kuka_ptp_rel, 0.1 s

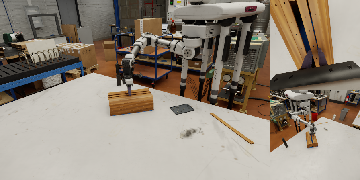R joints 71 103 -103 110 -82 73 -120, 687 -142 124, 0 0 -100, 40 92 0, 21. Torso joints 653. Base. Camera 1220 817 661, -47 -77 -42, -84 54 -5

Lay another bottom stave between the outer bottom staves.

PTP_REL {A1 -0.16, A2 -0.02, A3 0.00, A4 -0.07, A5 0.01, A6 0.02, A7 0.09}
GRIP(17.0)
